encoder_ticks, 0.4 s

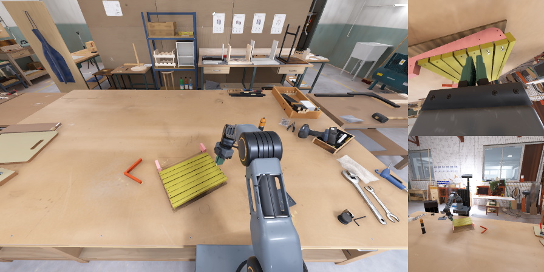R joints -4 49 78 17 67 -124, 564 86 864, -24 26 -94, -86 -50 8, 6. Torso joints 470. Base. Camera 25 167 1507, 76 1 -65, 1 -100 0
2004,2603,2936,2245,2813,639,6,470,0,0,2048

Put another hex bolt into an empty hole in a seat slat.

2006,2608,2935,2246,2810,637,0,470,0,0,2048
